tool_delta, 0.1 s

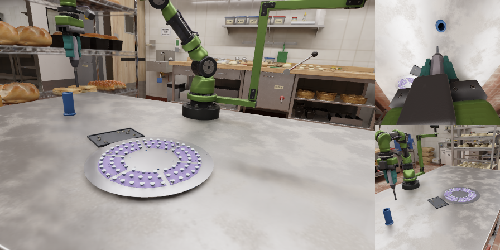R -421 20 861, 1 100 0, 12 0 99, 30. Camera 263, 2 30 95, 100 -5 0

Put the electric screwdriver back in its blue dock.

R542521499500501502470
